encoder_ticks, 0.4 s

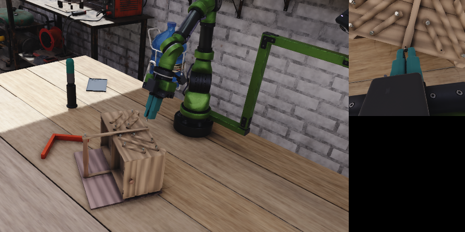R joints -35 -9 -23 126 -24 51 6, 340 45 205, 34 1 -94, -2 -100 -1, 6. Camera 1016 626 708, -71 -51 -49, -63 77 12
1652,1940,1787,3478,1773,2631,2112,6

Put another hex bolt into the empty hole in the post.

1652,1953,1789,3506,1783,2578,2126,0
